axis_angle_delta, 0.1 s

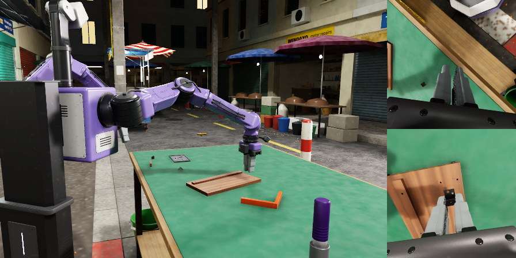R 481 -606 825, 0 2 -100, -60 -80 -2, 16. L 482 24 921, -22 -40 -89, 43 78 -46, 10. Base. Camera -811 -780 1203, 94 32 -15, 32 -95 0

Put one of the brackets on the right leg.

right position: 0.1 -1.3 -2.0; rotation: -1.00 0.03 0.05 1.7; gripper: 0.0
left position: 0.0 0.0 0.0; rotation: 0.16 0.93 -0.33 0.1; gripper: 1.0
base: 0.0 0.0 0.0
